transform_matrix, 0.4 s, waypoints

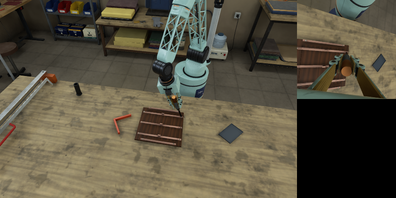R 255 -445 160, 14 31 -94, 75 59 31, 30. Base. Camera 856 -1169 1120, -56 45 -70, 63 78 0
matrix: -0.647 0.749 0.144 0.255 0.748 0.588 0.306 -0.445 0.144 0.305 -0.941 0.160; gripper: 0.030
base: 0.000 0.000 0.000

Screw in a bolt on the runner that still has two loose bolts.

matrix: -0.647 0.749 0.144 0.257 0.748 0.588 0.306 -0.443 0.145 0.306 -0.941 0.154; gripper: 0.000
